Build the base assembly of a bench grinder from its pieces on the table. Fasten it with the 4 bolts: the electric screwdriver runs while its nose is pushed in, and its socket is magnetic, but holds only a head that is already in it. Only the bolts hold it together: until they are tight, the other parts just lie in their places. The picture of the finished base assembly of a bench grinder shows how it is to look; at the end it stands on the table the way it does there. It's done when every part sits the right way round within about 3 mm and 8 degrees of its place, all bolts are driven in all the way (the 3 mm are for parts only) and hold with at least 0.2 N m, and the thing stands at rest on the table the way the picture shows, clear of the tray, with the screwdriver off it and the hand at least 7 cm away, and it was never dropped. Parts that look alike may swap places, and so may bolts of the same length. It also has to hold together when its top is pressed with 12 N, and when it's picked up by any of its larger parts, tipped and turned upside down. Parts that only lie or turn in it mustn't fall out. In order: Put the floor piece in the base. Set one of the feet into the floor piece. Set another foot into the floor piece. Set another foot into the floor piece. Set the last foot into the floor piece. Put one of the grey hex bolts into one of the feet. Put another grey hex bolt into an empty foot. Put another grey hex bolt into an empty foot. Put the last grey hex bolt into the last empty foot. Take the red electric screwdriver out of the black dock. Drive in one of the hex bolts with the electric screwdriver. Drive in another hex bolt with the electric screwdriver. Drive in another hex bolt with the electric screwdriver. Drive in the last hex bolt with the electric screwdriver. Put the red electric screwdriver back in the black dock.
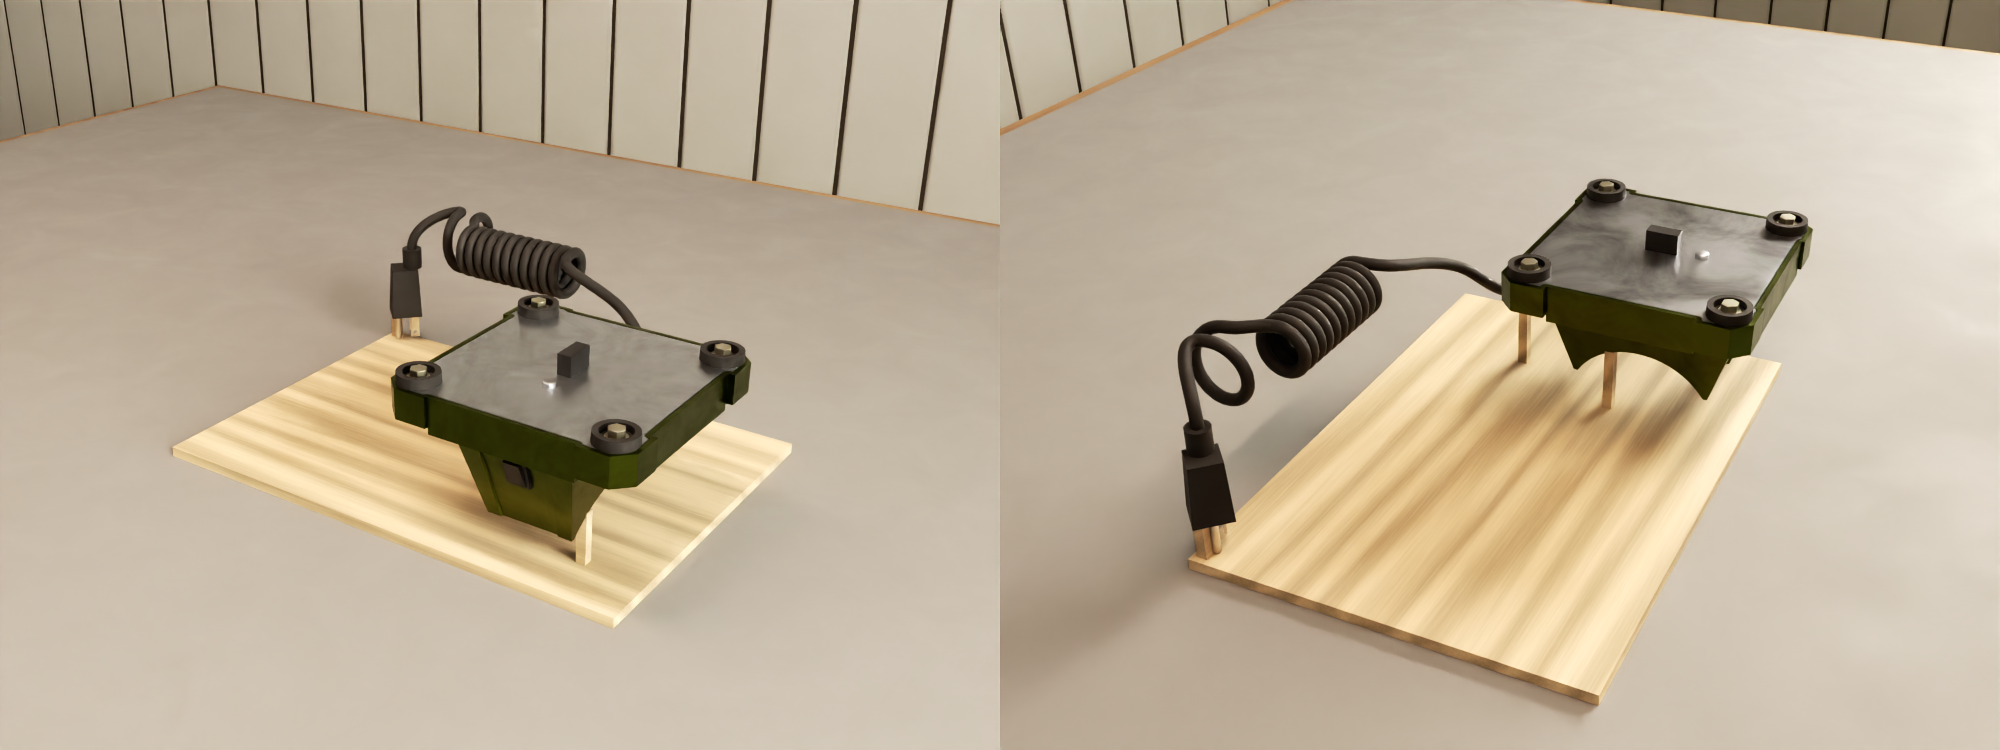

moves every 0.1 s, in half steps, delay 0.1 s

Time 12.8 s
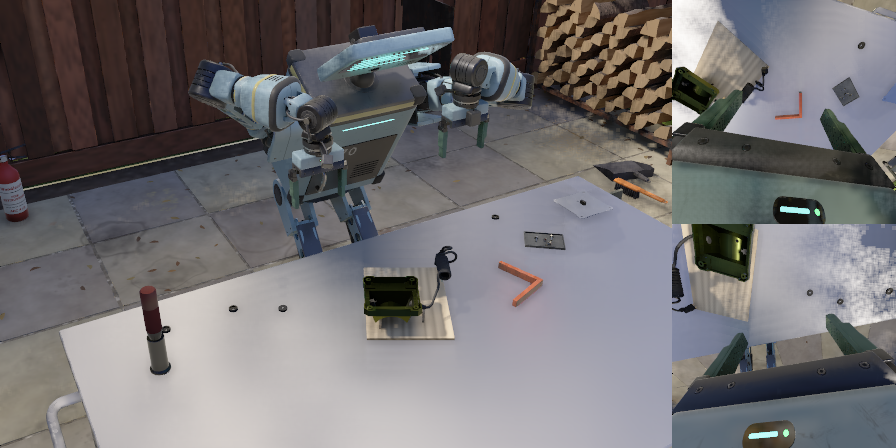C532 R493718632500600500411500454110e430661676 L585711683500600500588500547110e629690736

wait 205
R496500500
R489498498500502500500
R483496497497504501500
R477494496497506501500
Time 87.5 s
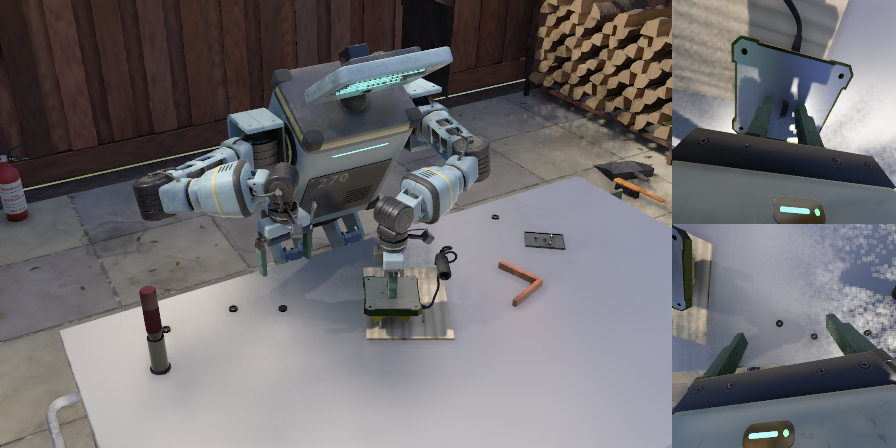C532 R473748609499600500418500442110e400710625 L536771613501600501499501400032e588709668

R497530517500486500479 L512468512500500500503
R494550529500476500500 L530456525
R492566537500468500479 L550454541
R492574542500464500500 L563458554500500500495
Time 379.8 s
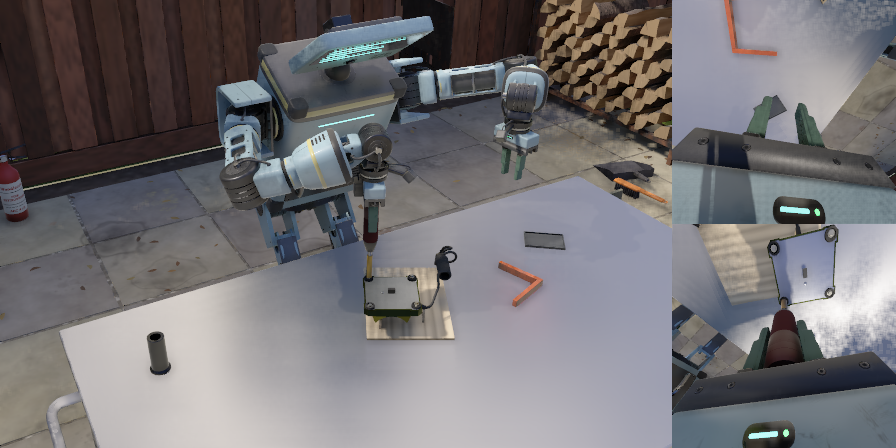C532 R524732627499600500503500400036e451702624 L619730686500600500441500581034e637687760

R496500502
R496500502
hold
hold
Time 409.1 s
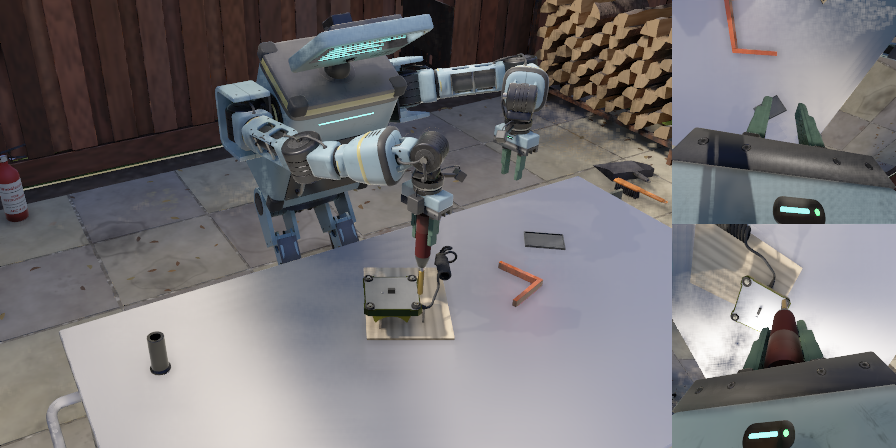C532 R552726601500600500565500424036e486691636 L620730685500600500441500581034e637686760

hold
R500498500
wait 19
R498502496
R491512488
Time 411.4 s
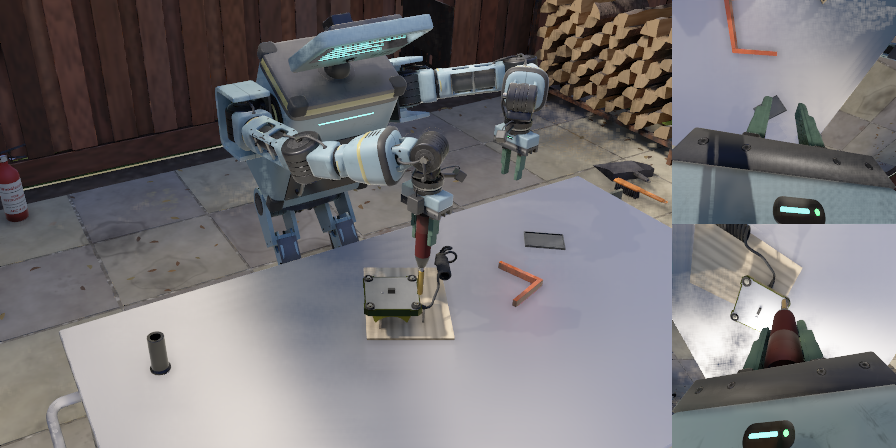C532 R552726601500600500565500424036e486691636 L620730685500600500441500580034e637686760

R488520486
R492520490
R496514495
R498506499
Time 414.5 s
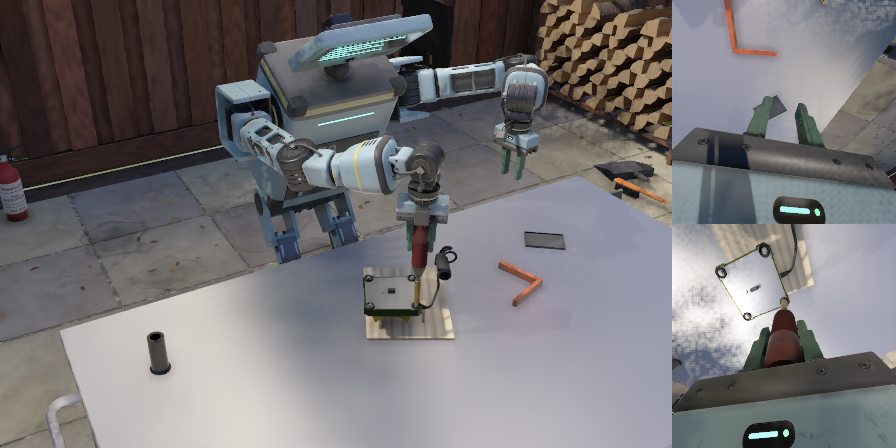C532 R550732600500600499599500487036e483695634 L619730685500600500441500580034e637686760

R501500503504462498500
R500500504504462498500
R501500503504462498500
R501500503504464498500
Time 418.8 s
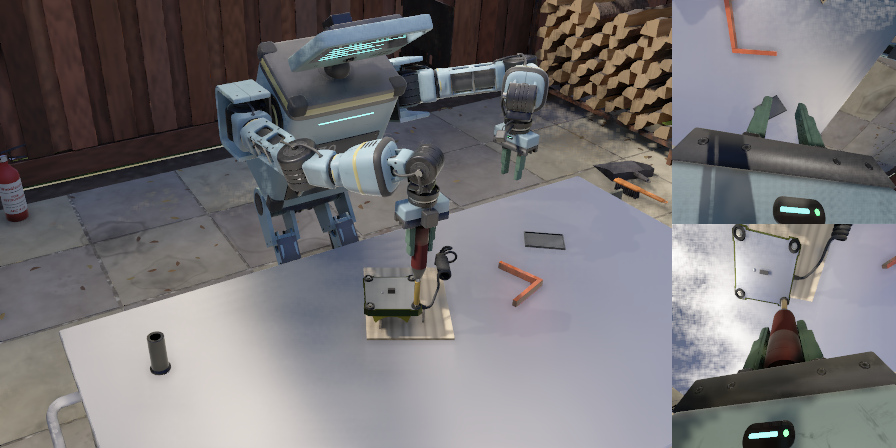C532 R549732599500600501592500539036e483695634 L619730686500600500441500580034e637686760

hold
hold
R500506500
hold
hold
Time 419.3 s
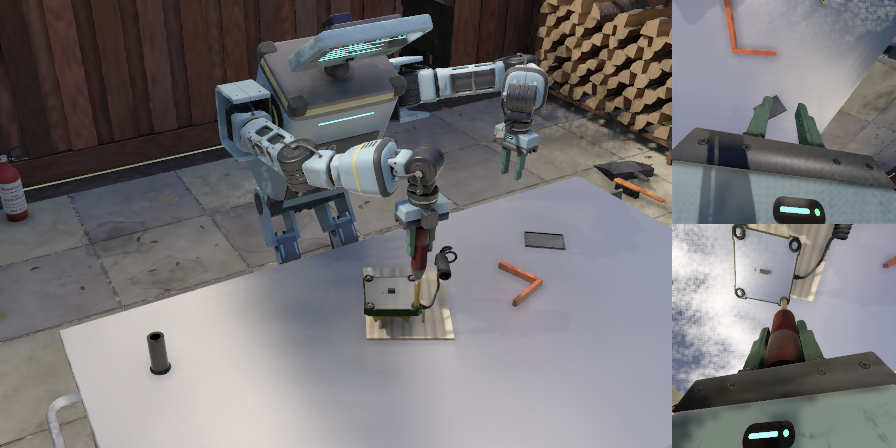C532 R549733599500600501592500539036e483695634 L619730686500600500441500580034e637686760

R502506501
hold
hold
Re508536502
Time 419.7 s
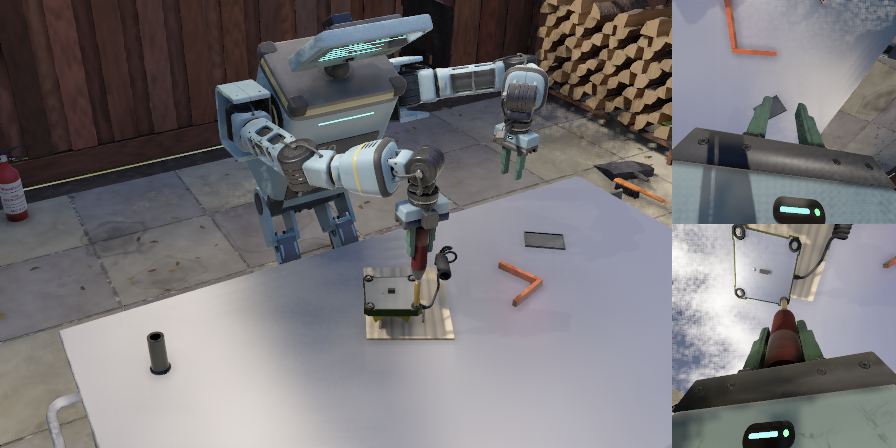C532 R550733599500600501592500539036e484695634 L619730686500600500441500580034e637686760

hold
R501510498
R502506497
R503508499
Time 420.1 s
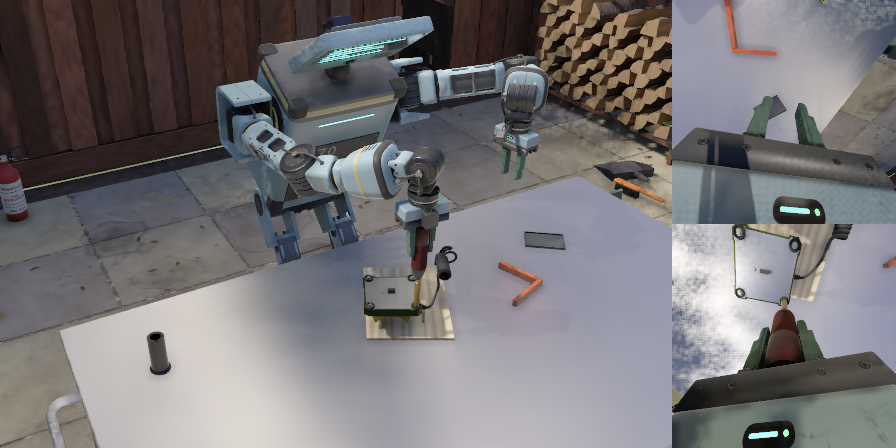C532 R550733599500600501592500539036e485699635 L619730686500600500441500581034e637687760

R502508504
R501508505
R500510507
R498508503
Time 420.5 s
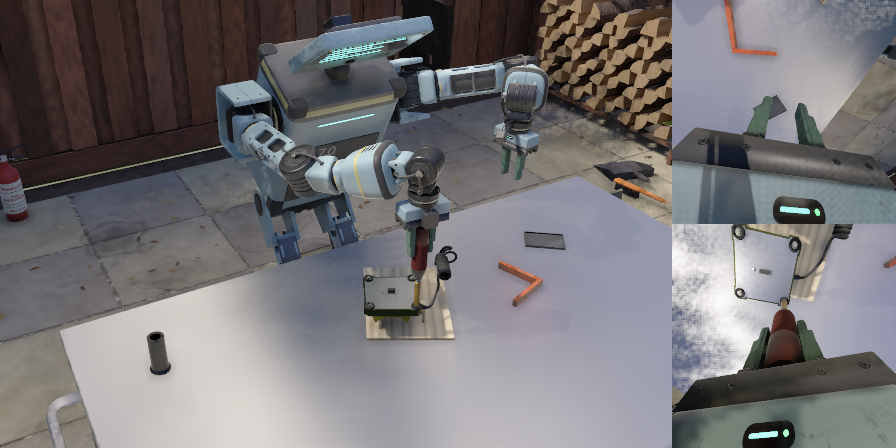C532 R550733599499600500592501539036e485699635 L619730686500600500441500580034e637687760

R498508499
R498508496
R498508496
R499508497
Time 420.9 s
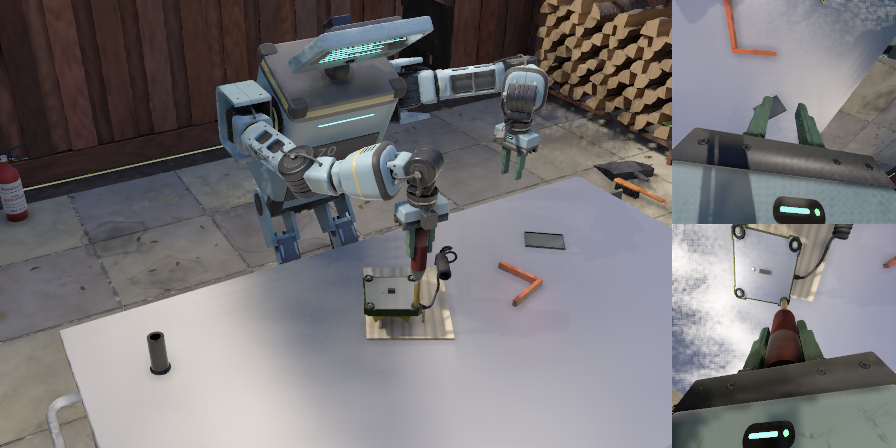C532 R549733599500600501592500539036e484700634 L619730686500600500441500580034e637687760

R503508499
R505508503
R507508504
R503508502
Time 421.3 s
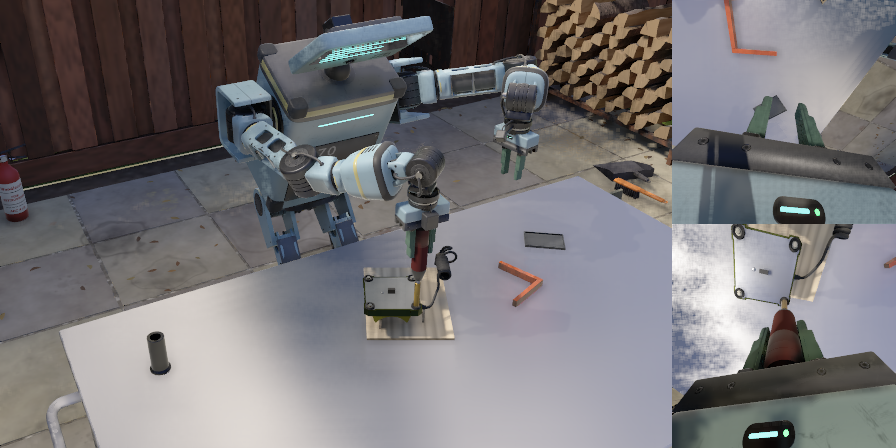C532 R550734599499600500592501539036e485699635 L619730686500600500441500581034e637687760

R499508502
R496510502
R495508501
R497508501
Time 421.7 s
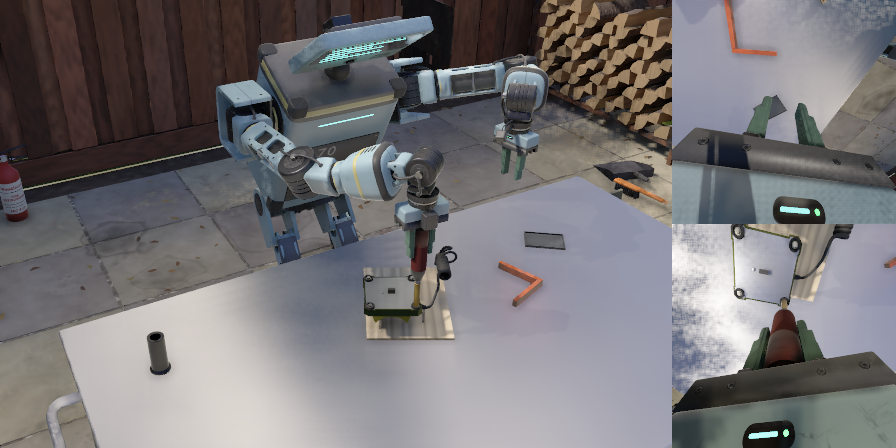C532 R549734599500600500592500539036e484700634 L619730686500600500441500580034e637687760

R501510498
hold
R502508501
hold
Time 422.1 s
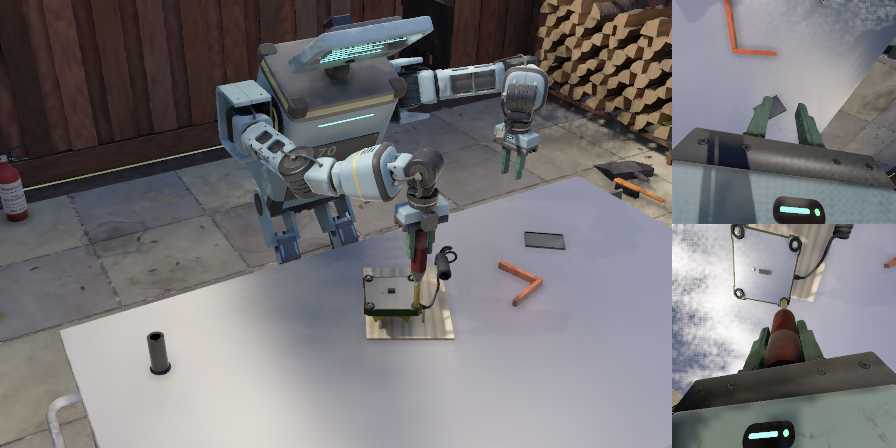C532 R549734599500600501592500539036e484700635 L619730686500600500441500580034e637687760

hold
R502510501
hold
hold
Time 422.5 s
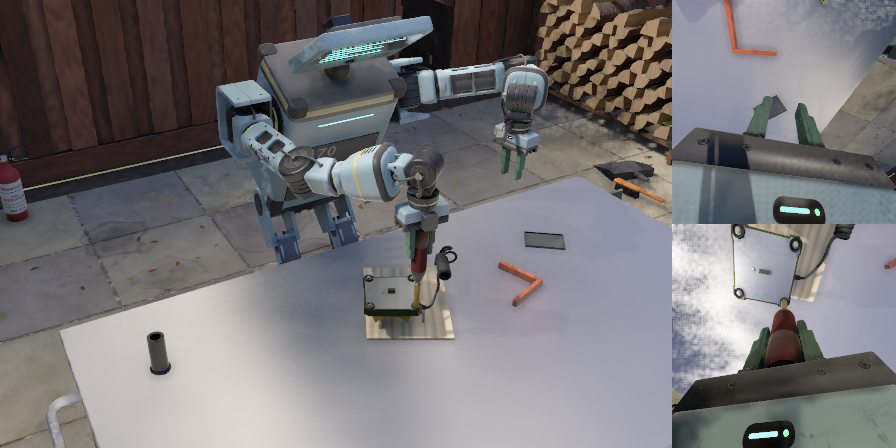C532 R549734599500600500592500540036e485700635 L619730686500600500441500580034e637687760

hold
R500510500
hold
hold
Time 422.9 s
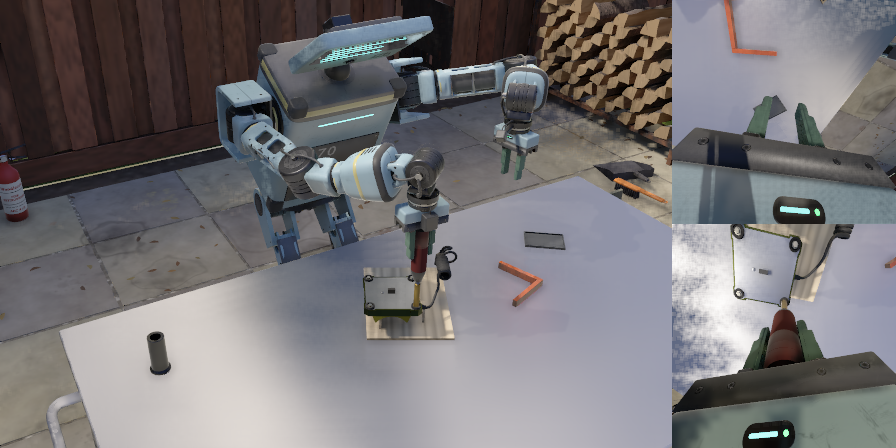C532 R549735599500600500592500539036e484700635 L619730686500600500441500580034e637687760

hold
hold
hold
R502510501
hold
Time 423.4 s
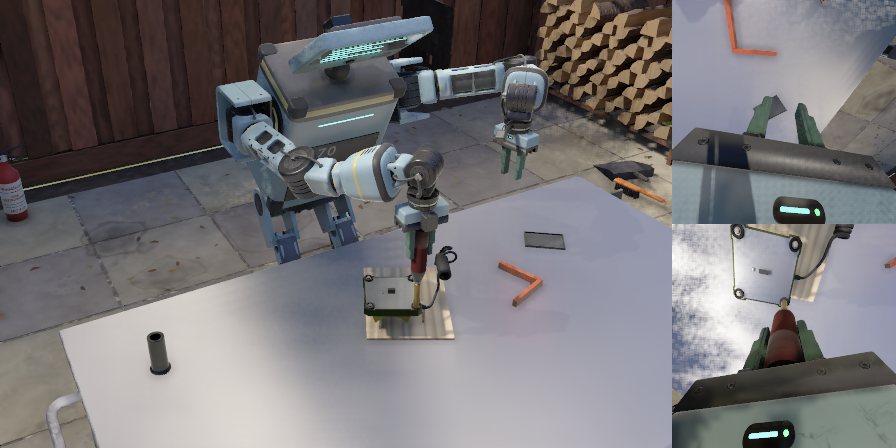C532 R549735599500600500592500539036e484700635 L619730686500600500441500580034e637687760

hold
R500510500
hold
hold
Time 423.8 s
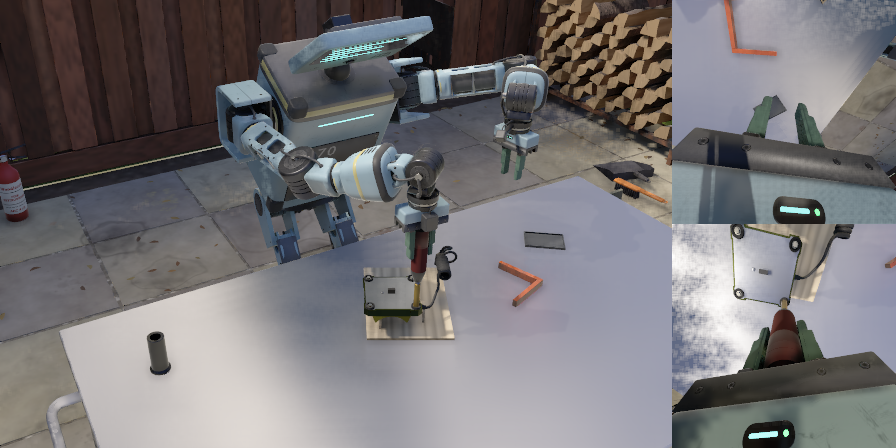C532 R549735599500600500592500539036e485700635 L619730686500600500441500580034e637687760

Re522546518
hold
R500506500
R500486500e498488499
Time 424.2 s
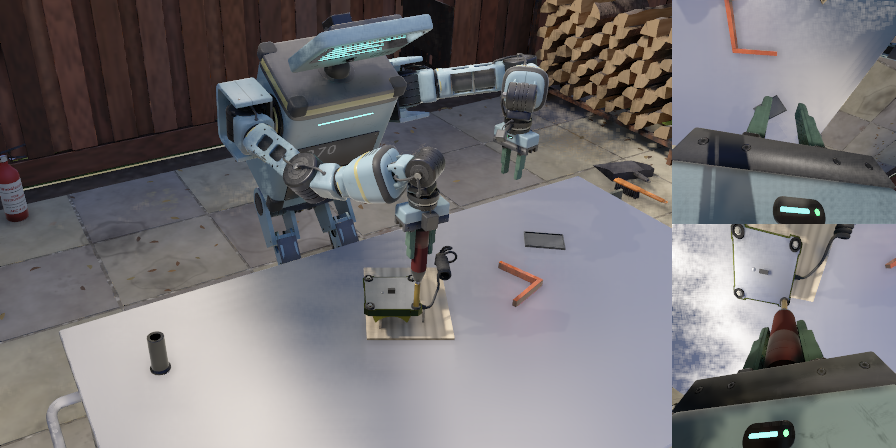C532 R550735599500600500592500539036e487705637 L620730686500600500441500580034e637686760

R490472501
R471470501e463486480
R446474501e438494468
R424488499e411502461
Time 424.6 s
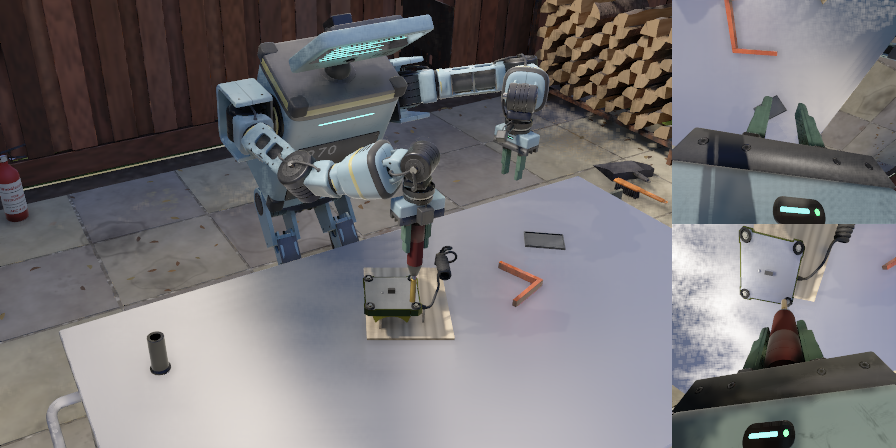C532 R546730599500600501592499539036e484703635 L620730685500600500441500580034e637686760

R415498498e400502461
R417498499e404494470
R429500502e416490480
R451504504e437486488
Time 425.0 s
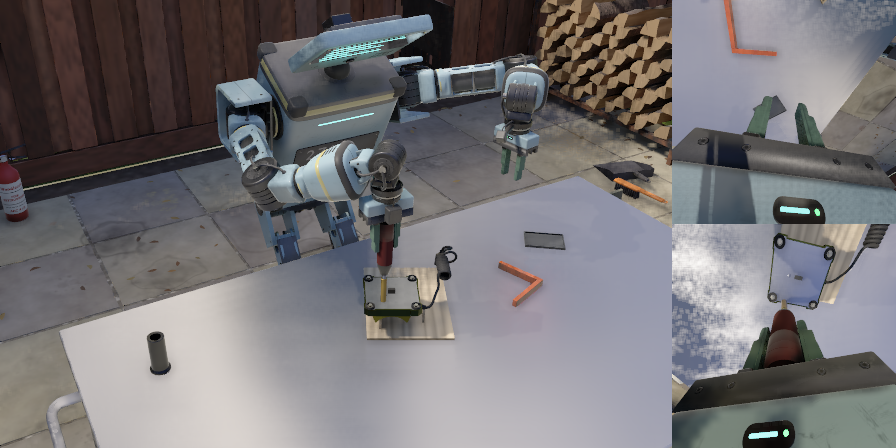C532 R528729599500600501592499539036e464703627 L619730685500600500441500580034e637686760

R468516502e460492493
R486516501
R497514501e489496498
R499512502
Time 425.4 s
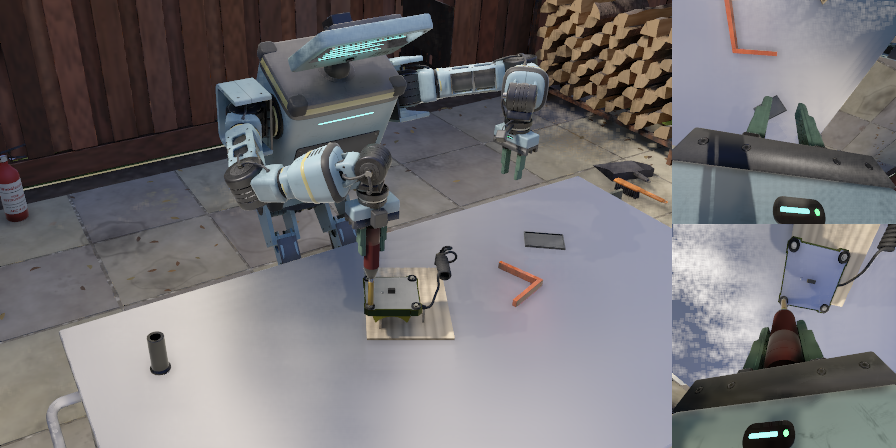C532 R522733599500600501592499539036e454701625 L620730685500600500441500580034e637686760

R499506502e494490499
R499508502
R500508500e496492500
R500510500
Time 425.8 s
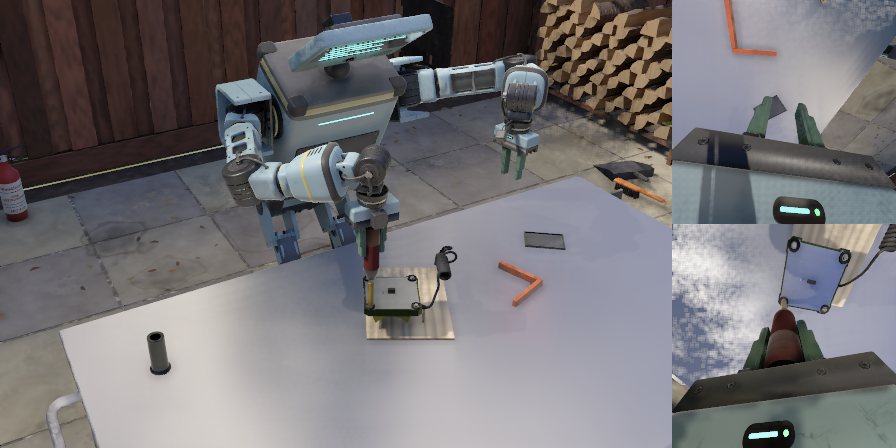C532 R522733599500600500592499539036e453700625 L619730686500600500441500580034e637686760

R500508500502500501500e497490501
R499510502
Re496494500
R503512502
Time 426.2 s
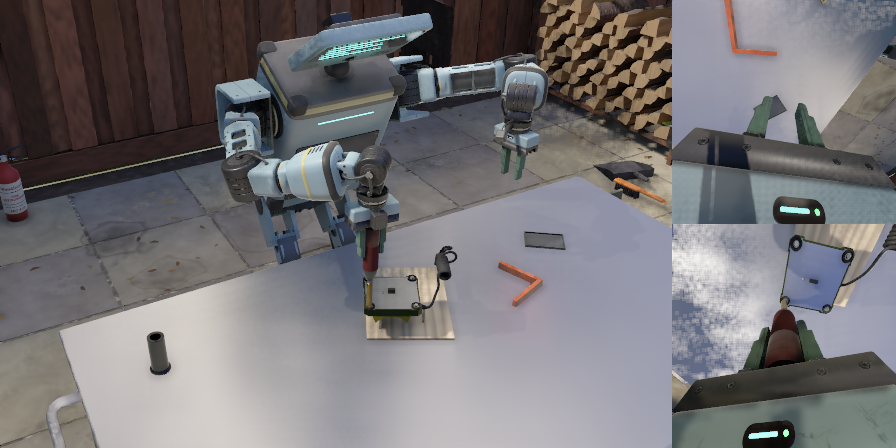C532 R522733599499600501592500539036e452697625 L619730686500600500441500581034e637686760

R498514499
R501516503
R502518504
hold
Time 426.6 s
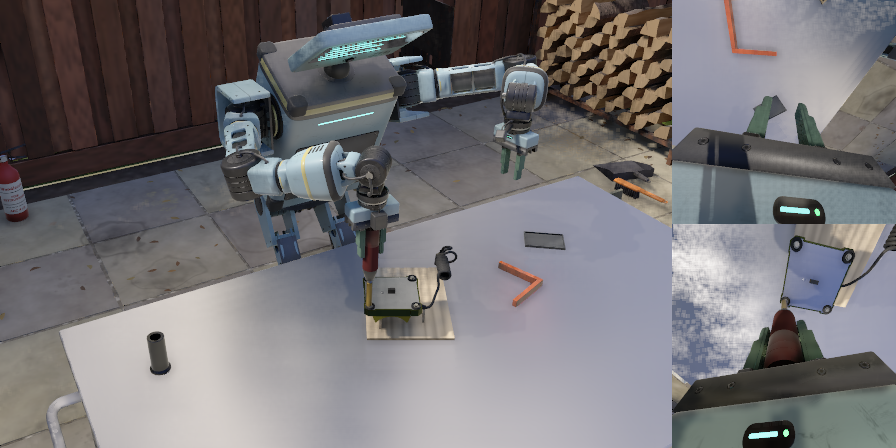C532 R523734600500600500592500539036e452696625 L619730686500600500441500581034e637686760

hold
hold
hold
hold
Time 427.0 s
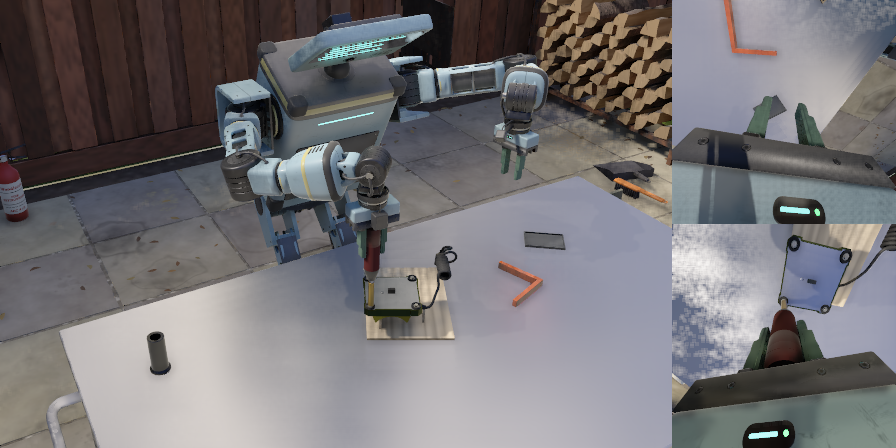C532 R522734599500600499592500538036e452696625 L619730686500600500441500580034e637686760

R502514504
R503512499
R501510503
hold
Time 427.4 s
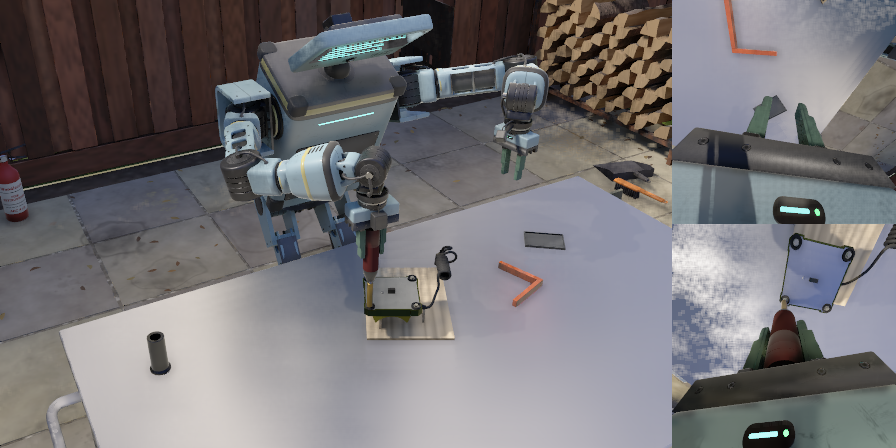C532 R522734599499600500592501539035e452696625 L619730686500600500441500581034e637686760

R503508499
hold
hold
hold
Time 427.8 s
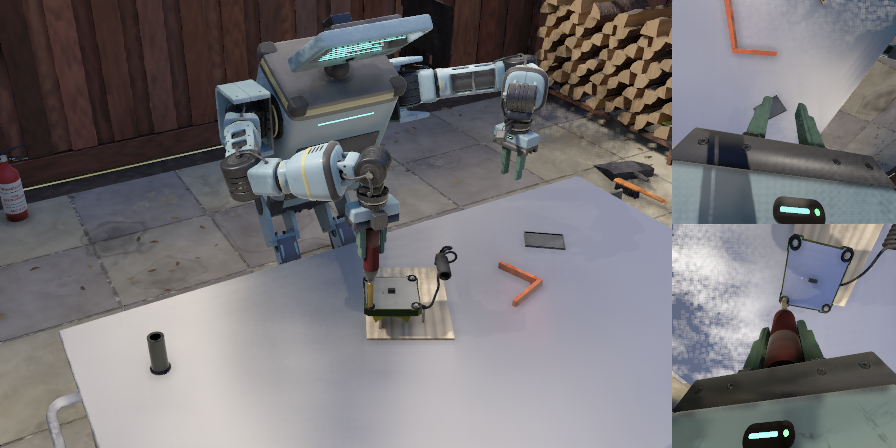C532 R522734599499600500592501539036e452696625 L619730685500600500441500581034e637686760

hold
hold
hold
hold
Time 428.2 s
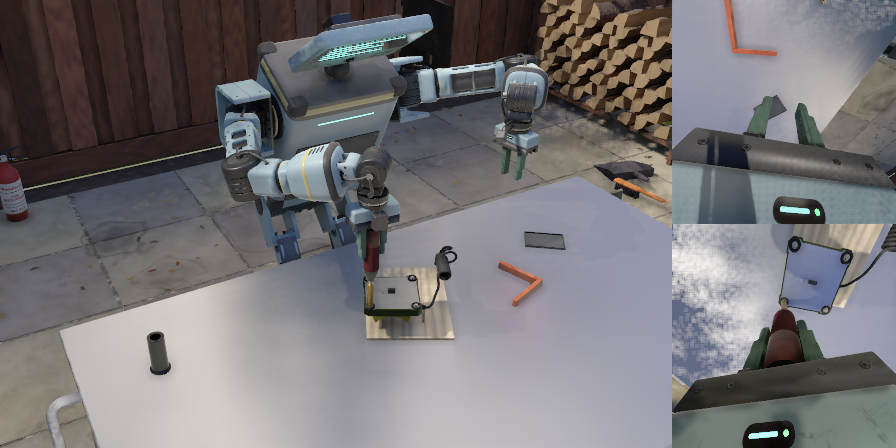C532 R522734599500600501592500539036e452697625 L619730686500600500441500580034e637686760

hold
hold
hold
hold
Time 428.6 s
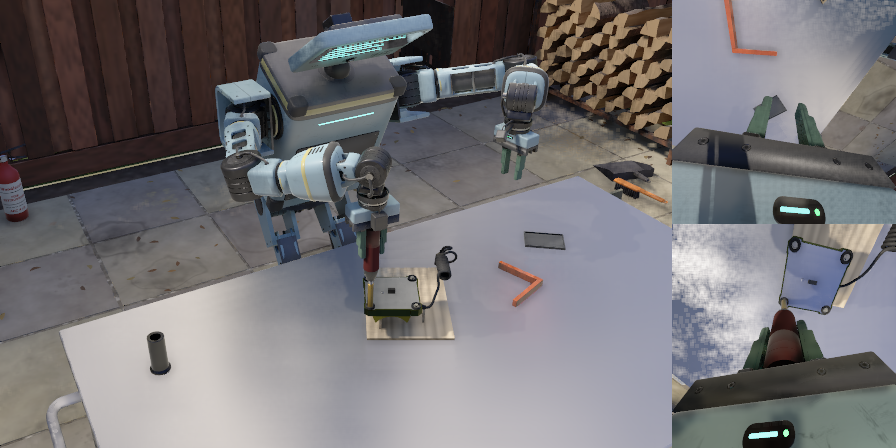C532 R522734599500600501592500539036e452697625 L619730686500600500441500580034e637686760

hold
hold
R501508498
hold
R502510501
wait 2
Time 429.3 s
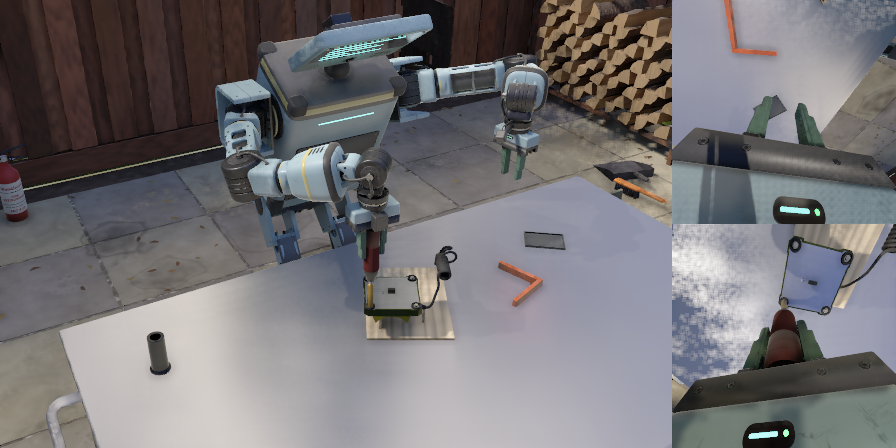C532 R522734599499600500592500540036e452697625 L619730686500600500441500580034e637686760

R501510498
hold
hold
R500510500
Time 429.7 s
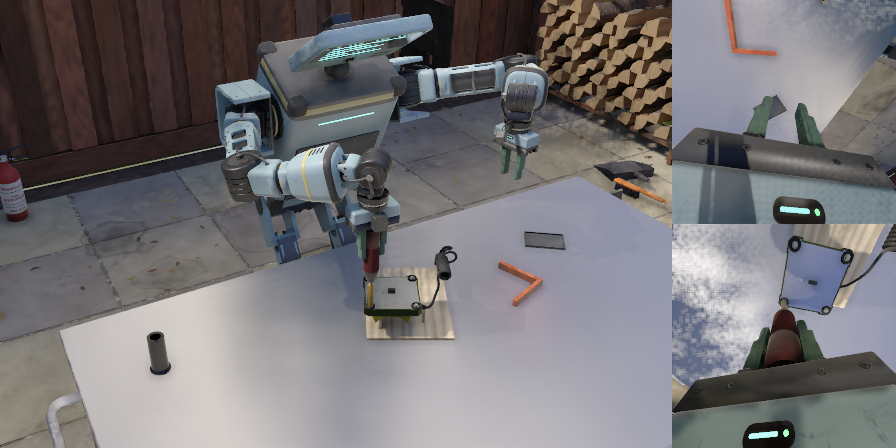C532 R522735599500600501592500539036e452697625 L619730686500600500441500580034e637686760

hold
hold
hold
Re509540501
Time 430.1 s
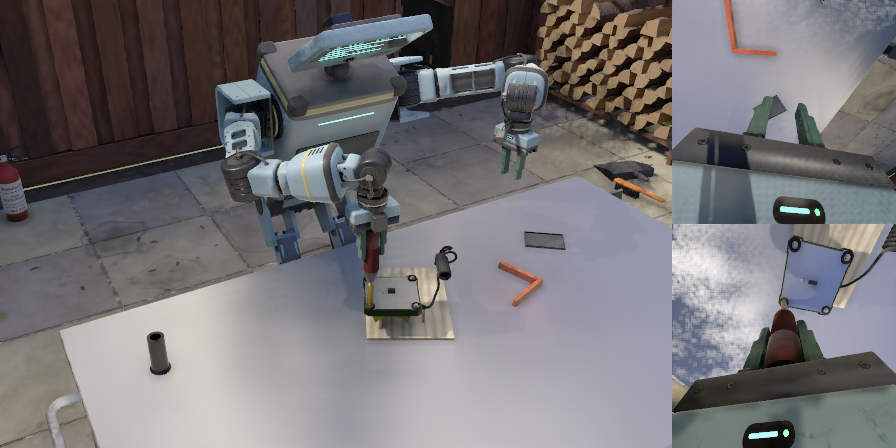C532 R522735599500600500592500539036e452697625 L619730686500600500441500580034e637686760

hold
R501506498
R501488498e498482499
R503472507e496466500
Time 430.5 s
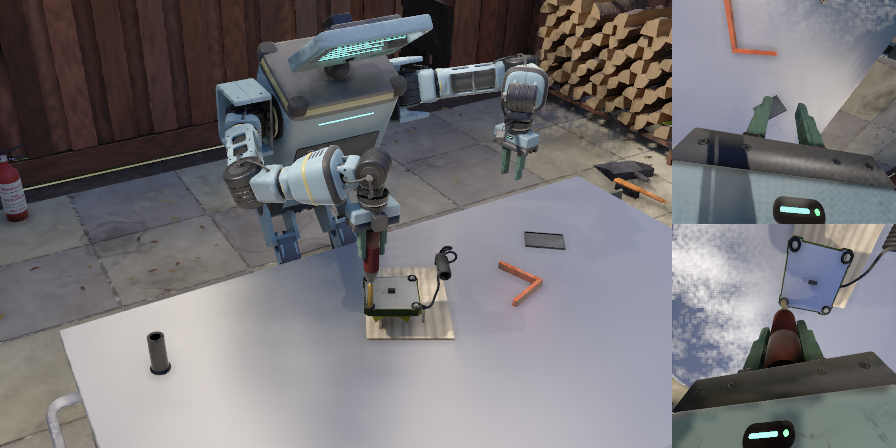C532 R522735599500600501592500539036e453701625 L619730686500600500441500580034e637686760

R502468527e488466500
R503468553e483464501
R501482573e478466501
R504490584
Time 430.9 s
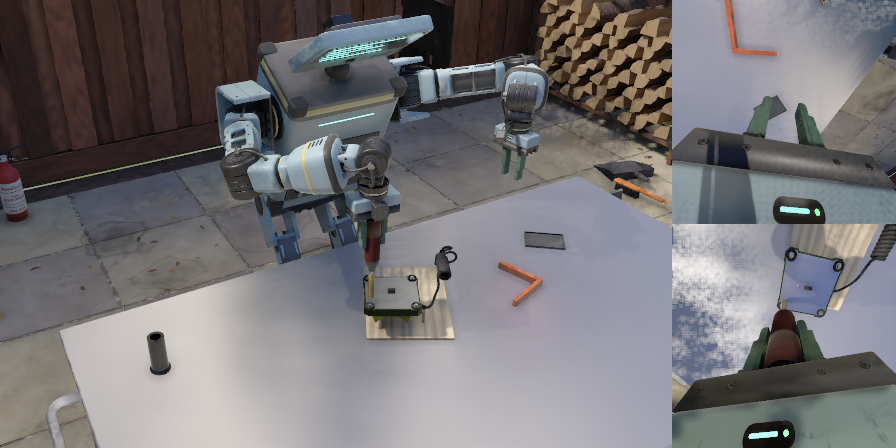C532 R523729605500600501592500539036e451694625 L620730685500600500441500580034e637686760

R503498585e488492500
R502498578
R500504556
R500510535
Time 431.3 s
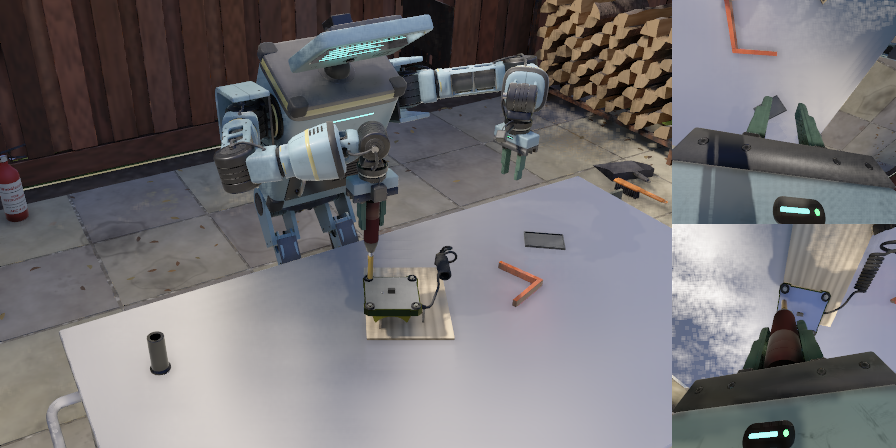C532 R523729623500600501592500539036e448691625 L620730685500600500441500580034e637686760

R500518516
R500520504
R498514499
R500506500
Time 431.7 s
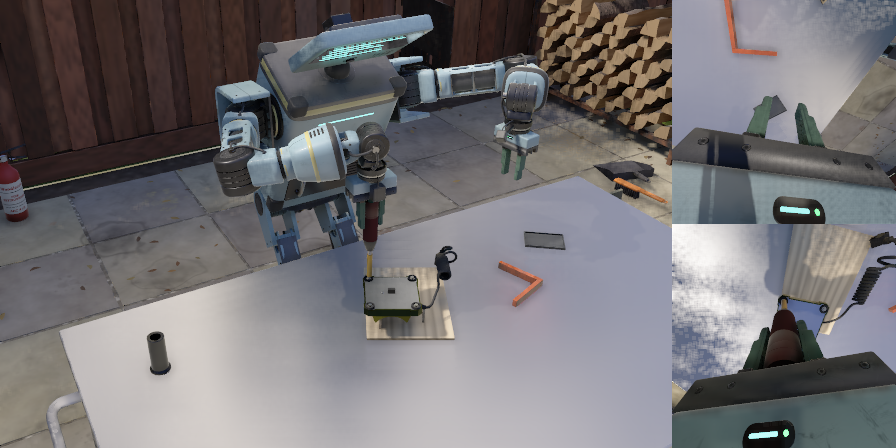C532 R523732627500600501592500539036e448694624 L620730685500600500441500580034e637686760

R500506500
R500508500
R500508500
R500508500
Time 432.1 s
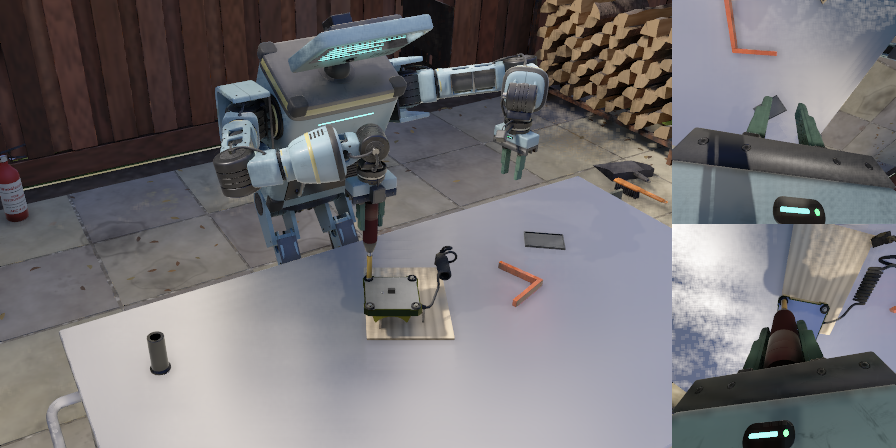C532 R523733627500600501592500539036e448694624 L619730686500600500441500580034e637686760

R499510502
R501510503
R503512499
R499514497
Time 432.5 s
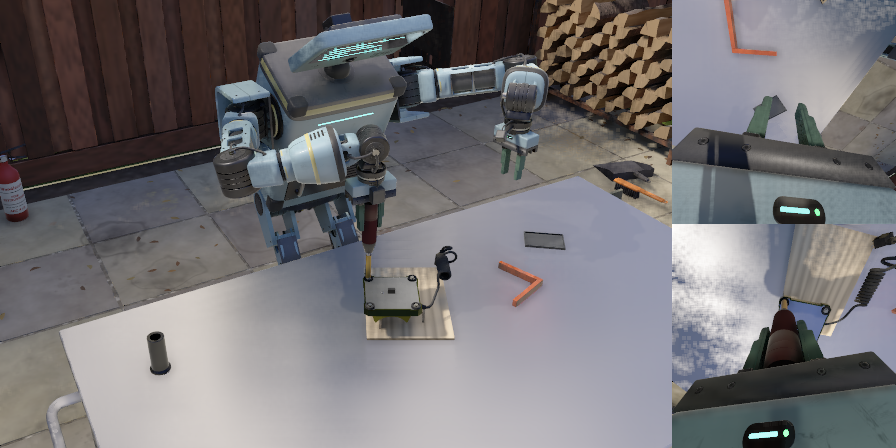C532 R523733628500600501592500539036e448694624 L619730686500600500441500580034e637686760

R503516499
R499518497
hold
hold
